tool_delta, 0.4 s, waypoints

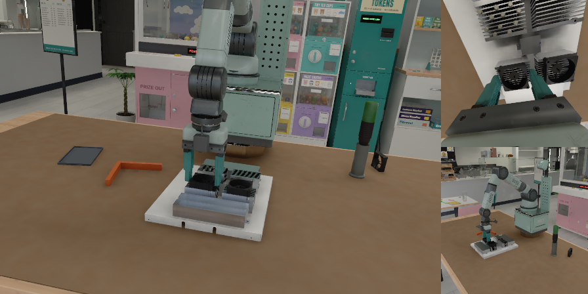R -17 348 774, 0 100 0, 98 0 -21, 61. Camera 428, 2 33 94, 100 -7 0

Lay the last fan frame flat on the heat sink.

R551594410501500520500
